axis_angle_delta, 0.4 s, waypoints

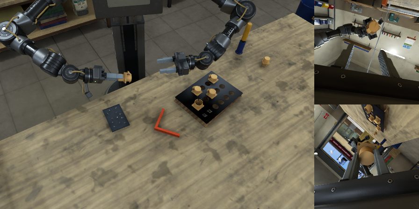R 502 -98 250, -1 97 -26, -55 -22 -81, 32. L 481 98 271, 0 -100 -2, 100 0 0, 56. Base. Camera 1264 -92 1047, -58 13 -80, 19 98 3

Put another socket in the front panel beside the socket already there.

right position: -1.9 6.5 2.2; rotation: 1.00 0.07 -0.04 14.0; gripper: 0.0
left position: -0.1 -3.0 0.1; rotation: -0.84 -0.38 0.39 0.9
base: 0.0 0.0 0.0
